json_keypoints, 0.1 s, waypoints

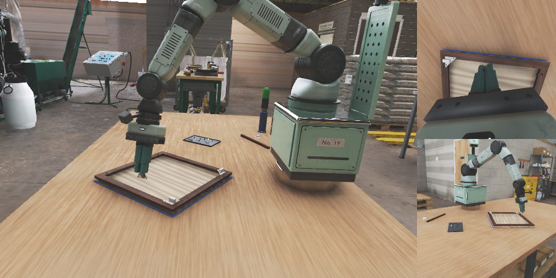R 518 146 81, 9 26 -96, 94 -33 0, 7. Camera 373 879 396, -4 -96 -29, -100 3 5
{"arm": {"points": [506.4, 114.4, 196.2, 505.3, 150.3, 80.9, 530.3, 141.5, 81.0]}}

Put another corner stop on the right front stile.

{"arm": {"points": [520.8, 93.3, 195.1, 527.4, 136.7, 83.0, 546.0, 129.2, 82.9]}}
